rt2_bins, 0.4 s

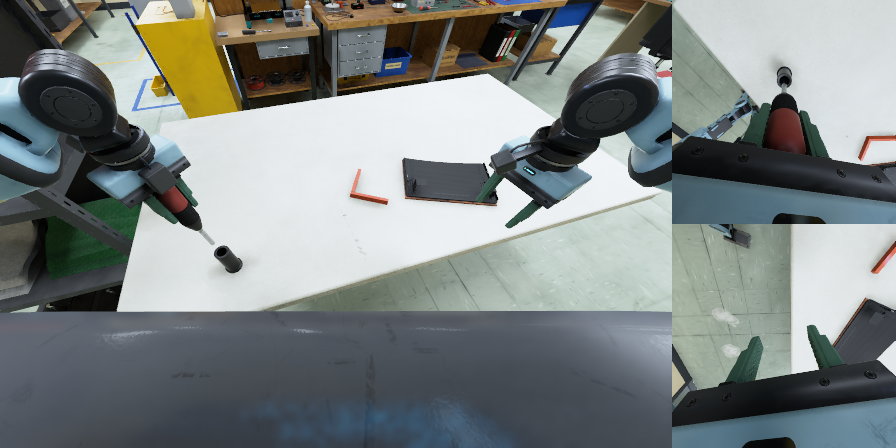R 417 -312 1023, 0 0 -100, 88 47 0, 60. L 414 295 1027, 0 -1 -100, 86 -50 0, 36. Base. Head 0 56. Camera 152 0 1364, 56 0 -83, 0 -100 0

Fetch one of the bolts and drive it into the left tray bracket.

0 128 128 128 128 128 128 117 128 128 128 128 128 128 255 131 123 128 128 128
